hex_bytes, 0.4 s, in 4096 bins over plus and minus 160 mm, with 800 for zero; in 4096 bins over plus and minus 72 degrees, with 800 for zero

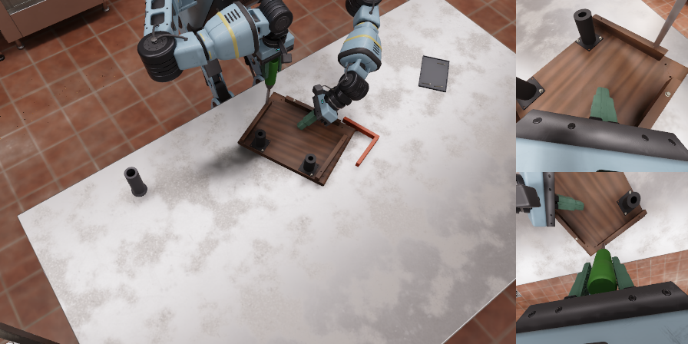R 49 993 893, -1 100 0, -82 -1 -57, 37. L 151 1169 819, -69 69 -21, -4 25 97, 0. Base. Camera 1961, 1 88 48, 100 -1 0

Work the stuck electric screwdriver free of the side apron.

7E37E38077FC7F962EABF800800800800800800FF7800800800
